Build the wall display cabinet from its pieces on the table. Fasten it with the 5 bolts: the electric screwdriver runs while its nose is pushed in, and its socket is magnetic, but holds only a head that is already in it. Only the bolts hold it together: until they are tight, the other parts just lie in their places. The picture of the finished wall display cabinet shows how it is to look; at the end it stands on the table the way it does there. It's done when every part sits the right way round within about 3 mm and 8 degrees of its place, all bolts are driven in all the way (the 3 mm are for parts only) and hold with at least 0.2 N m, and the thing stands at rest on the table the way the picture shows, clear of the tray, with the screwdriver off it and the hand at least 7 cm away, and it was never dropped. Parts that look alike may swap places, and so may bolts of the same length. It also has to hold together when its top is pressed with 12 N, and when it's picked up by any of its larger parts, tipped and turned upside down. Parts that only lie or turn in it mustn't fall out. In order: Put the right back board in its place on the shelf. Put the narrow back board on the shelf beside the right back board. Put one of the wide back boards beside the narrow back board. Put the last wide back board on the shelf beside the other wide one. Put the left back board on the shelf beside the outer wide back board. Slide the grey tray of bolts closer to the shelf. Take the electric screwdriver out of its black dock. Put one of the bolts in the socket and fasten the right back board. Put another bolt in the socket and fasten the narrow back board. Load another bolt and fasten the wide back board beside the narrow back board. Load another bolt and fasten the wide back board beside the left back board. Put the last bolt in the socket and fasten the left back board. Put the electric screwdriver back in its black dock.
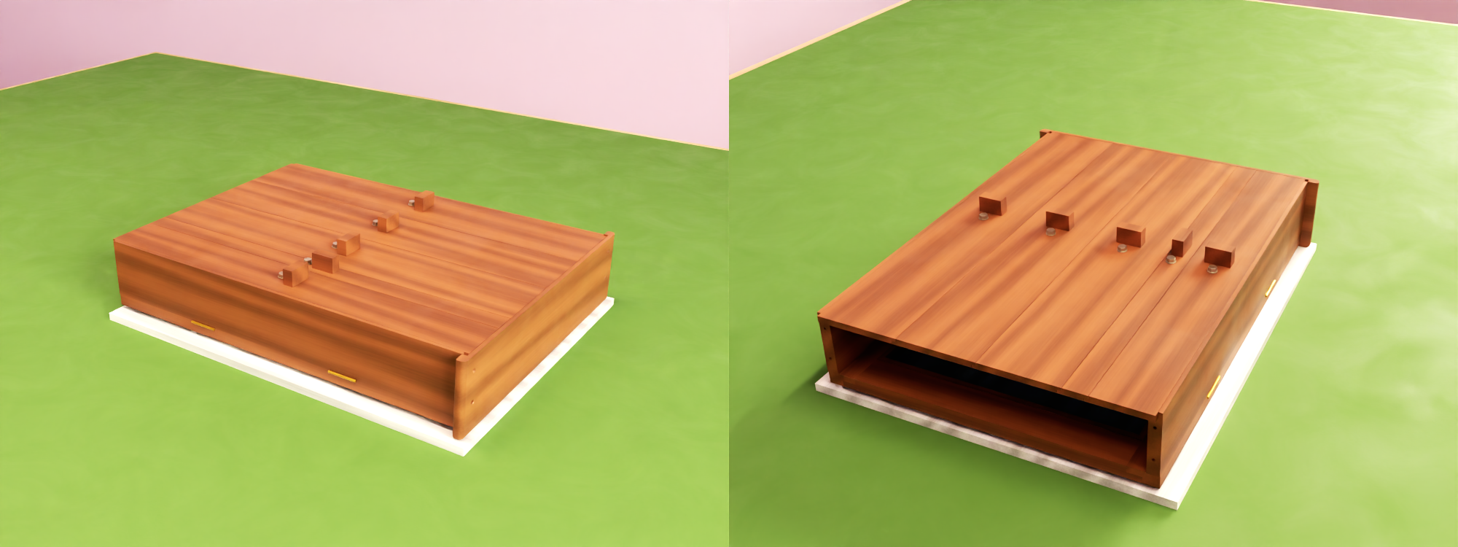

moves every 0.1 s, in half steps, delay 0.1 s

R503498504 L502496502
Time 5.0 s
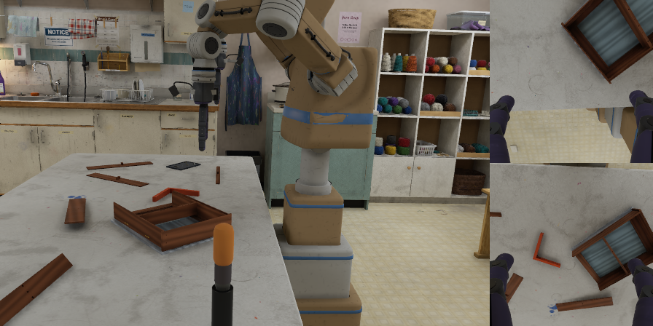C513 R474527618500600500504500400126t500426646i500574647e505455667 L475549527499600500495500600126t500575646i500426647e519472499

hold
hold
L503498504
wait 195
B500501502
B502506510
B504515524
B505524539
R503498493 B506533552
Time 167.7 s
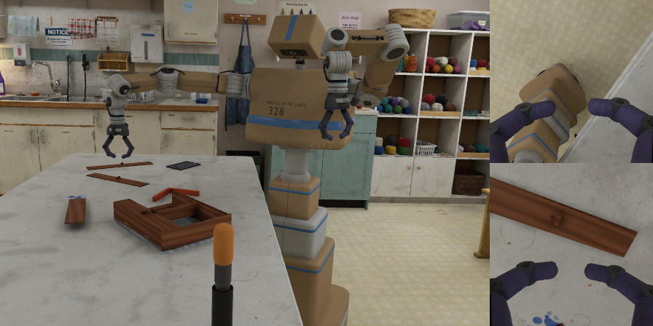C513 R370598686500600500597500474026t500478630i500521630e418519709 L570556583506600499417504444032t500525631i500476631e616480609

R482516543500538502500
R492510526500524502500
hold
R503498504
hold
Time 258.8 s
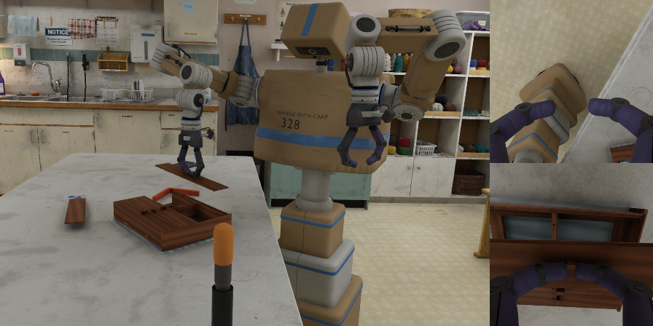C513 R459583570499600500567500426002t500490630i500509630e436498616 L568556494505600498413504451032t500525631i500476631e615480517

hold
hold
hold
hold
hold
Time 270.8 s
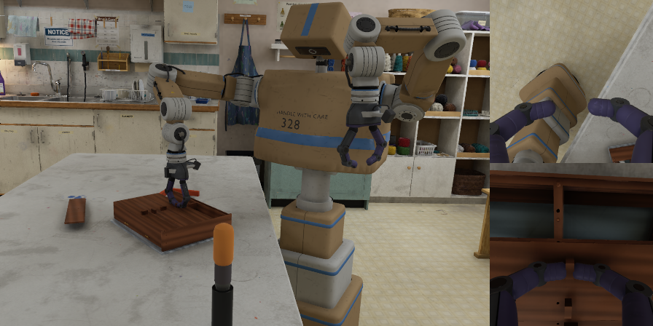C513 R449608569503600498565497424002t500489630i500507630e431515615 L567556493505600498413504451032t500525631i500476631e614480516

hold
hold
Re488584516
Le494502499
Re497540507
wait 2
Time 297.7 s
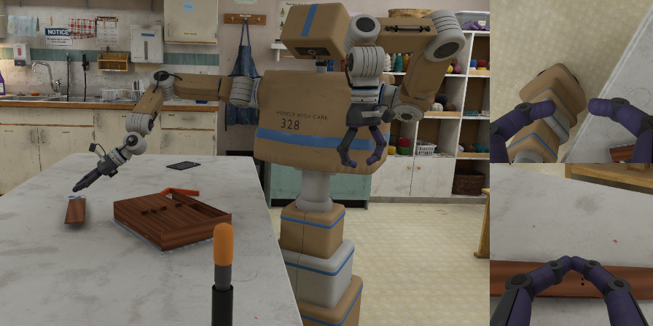C513 R369603589424560475469501595000t500495645i500504646e426521649 L567556494505600498413504451032t500525631i500476631e614481516

R480514501
R468528501e497526480
R459536498e498536474
R457540497e499542468
R459538494
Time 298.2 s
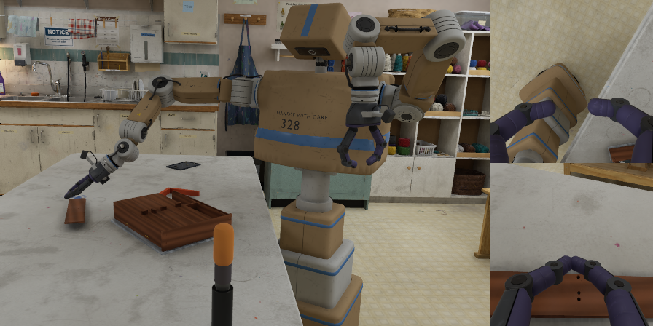C513 R360610589424561475470501595000t500495645i500504646e426526645 L567556494505600498413504451032t500525631i500476631e614481516

R469532497e504540471
R480528499
R491526505
R500524502e504528489
R507518503
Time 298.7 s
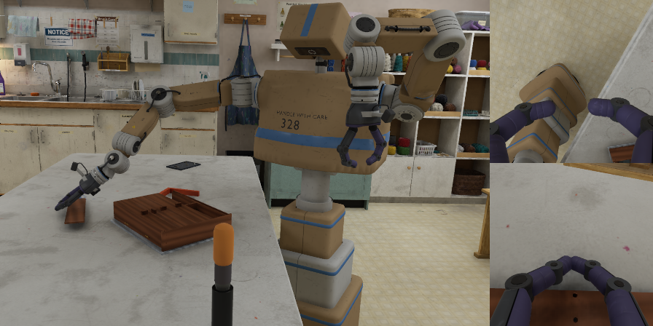C513 R354620588424561475469501595000t500495645i500504646e427535638 L567556494505600498413504451032t500525631i500476631e614481516

R509512505
R513504504
R519498505
R523494505
R525496504
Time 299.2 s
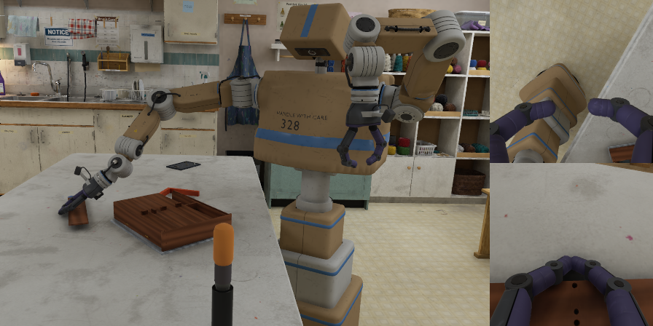C513 R356622589424560475469501595000t500495645i500504646e427538639 L567556494505600498413504451032t500525631i500476631e614481516

R529498502
R531498501
R533498501
R533498501
R535496501
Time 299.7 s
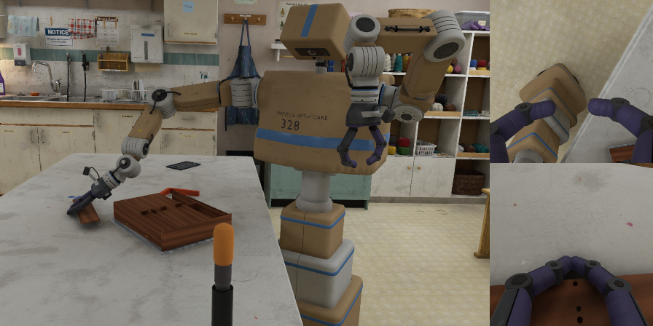C513 R363623589424560475469501595000t500495645i500504646e427536643 L567556494505600498413504451032t500525631i500476631e614481516

R532496499
R532494499
R531494501
R527496502
R520498501
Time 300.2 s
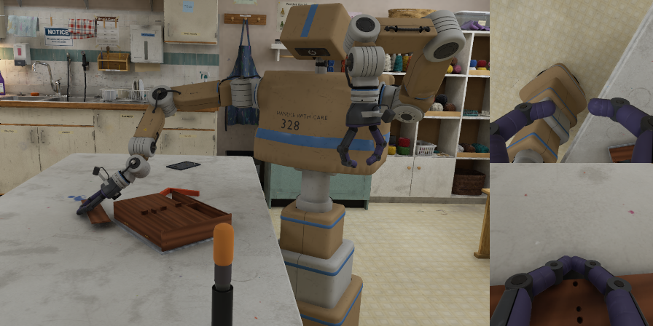C513 R371622589424560475469501595000t500495645i500504646e427535645 L567556494505600498413504451032t500525631i500476631e614481516

R512496502
R506496501
hold
hold
hold
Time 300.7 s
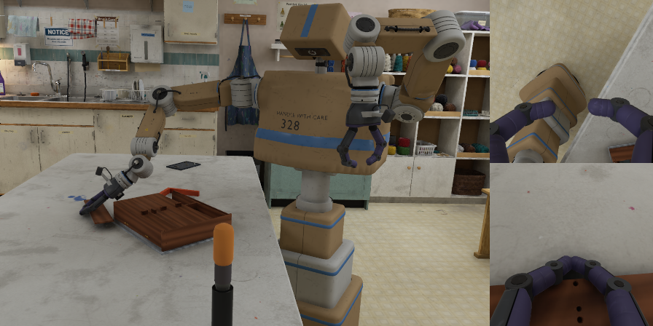C513 R373623589424560475469501595000t500495645i500504646e427535646 L567556494505600498413504451032t500525631i500476631e614481516

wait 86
R500492500
R493486497
R489474496
R489462496498502498500
R494458499495510493500t500525485i500463473
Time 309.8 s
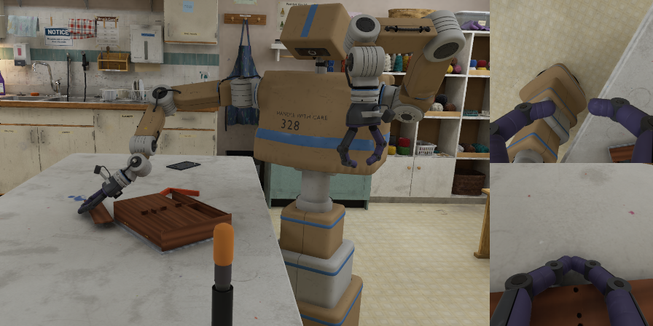C513 R372620588424560475469501595000t500495645i500504646e427534646 L567556494505600498413504451032t500525631i500476631e614481516

R500460500492520487500t500514492i500478486
R507464503489530479500t500496499i500502497
R513470504488536474500t500487501i500514500
R517472507486542472500t500490501i500512501
R520474509486544472500t500485501i500517502
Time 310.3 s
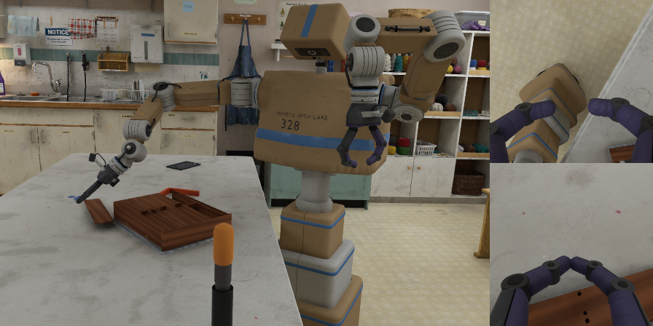C513 R372611588430569483489512599001t500490645i500507645e426531646 L567556494505600498413504451032t500525631i500476631e614481516

R520476511485544470500t500491500i500510501
R520478511485544470500t500488500i500513500
R520480511486542472500t500493500i500508500
R522478509486542472500t500492500i500509500
R522476509485542470500t500493500i500508500
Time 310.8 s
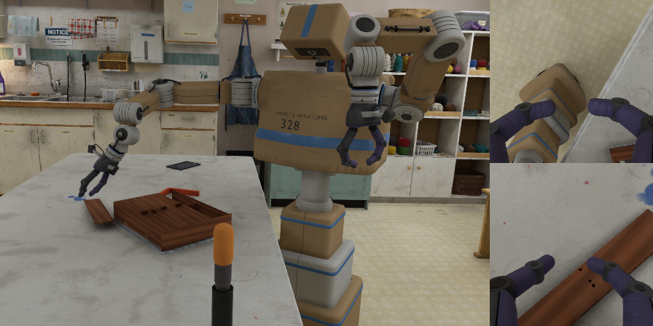C513 R376606590444583496527523593036t500473646i500525647e426528641 L567556494505600498413504451032t500525631i500476631e614481516

R520476509485542470500
R518478511485542470500
R518480511486542472500
R518480511486542472500e501478480
R520480511486540472500
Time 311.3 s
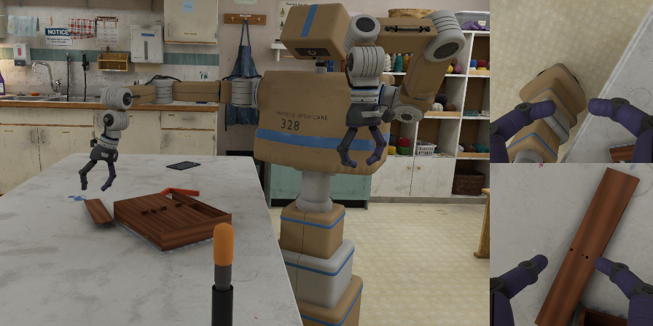C513 R381600592470595500569522569053t500465646i500534647e426525638 L567556494505600498413504451032t500525631i500476631e614481516

R518480511486536474500e502476484
R516484510489530479500 Le494500499
R509488507494520487500e502486488
hold
hold
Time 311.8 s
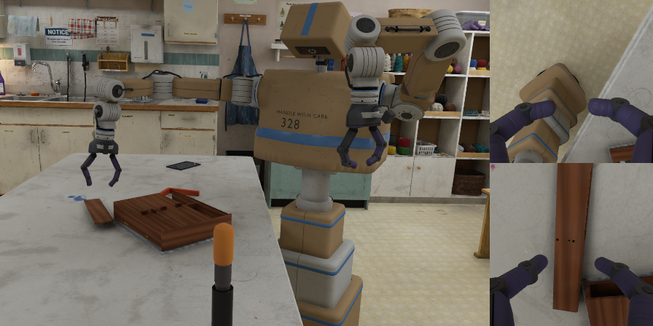C513 R384597593489599495589512543053t500465646i500534647e426520636 L567556494506600498413504451032t500525631i500476631e614481516

R506496501500500500500
hold
hold
hold
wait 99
R500506500
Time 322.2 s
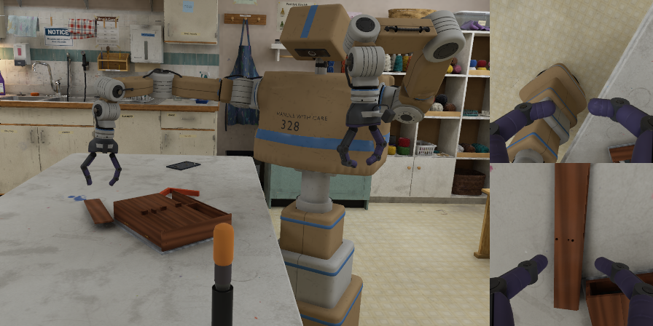C513 R384596593490599495590511542053t500465646i500534647e426519636 L567556494505600498413504451032t500525631i500476631e614481517

R496528499
R494544501e501516480
R494548503
R496546503
R499544504
